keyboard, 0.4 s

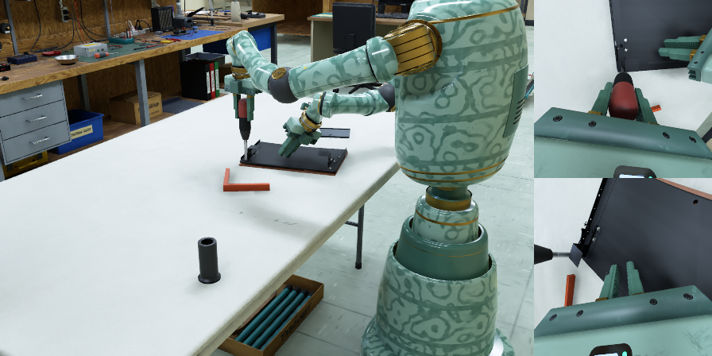R 47 612 1681, -56 80 21, 78 42 46, 15. L -78 486 1671, 0 100 -1, 81 0 -59, 36. Base. Camera 648, -1 38 92, 100 2 0

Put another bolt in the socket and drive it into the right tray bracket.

L> x10
